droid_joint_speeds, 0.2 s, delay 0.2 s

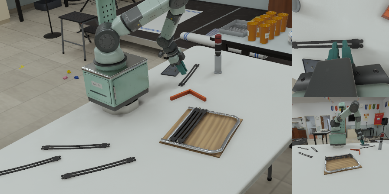R joints -45 59 40 130 54 -47 -13, 116 386 71, 25 34 -91, 38 -90 -23, 12. Camera 1361 -1194 1006, -62 63 -47, 74 67 -8

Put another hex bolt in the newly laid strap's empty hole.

[-0.63, 0.17, -0.03, -0.41, 0.20, -0.28, -0.43, 0.87]
